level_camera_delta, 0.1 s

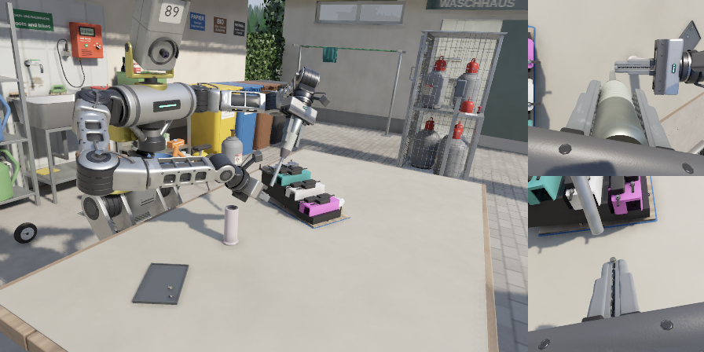R 28 407 1004, 57 58 57, 70 2 -72, 2. L 98 246 1074, -22 86 -45, -79 -43 -44, 34. Base. Camera 526, 2 32 95, 100 -7 0

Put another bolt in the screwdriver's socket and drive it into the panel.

R503502503501500497498 L500499500500500500490 B500500500
